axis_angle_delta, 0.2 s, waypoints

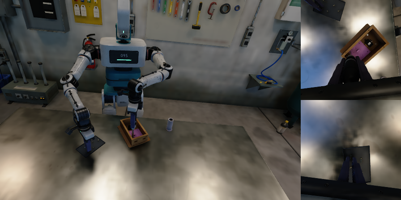R 603 -236 30, 0 0 -100, -87 -48 0, 9. L 568 31 172, 1 0 -100, -95 32 0, 34. Base. Camera 1312 -71 855, -80 20 -56, 19 98 9

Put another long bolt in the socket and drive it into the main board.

right position: 0.0 0.0 0.0; gripper: 1.0
left position: -0.1 0.1 0.0; rotation: 0.09 0.97 0.21 0.2; gripper: 2.4
base: 0.0 0.0 0.0
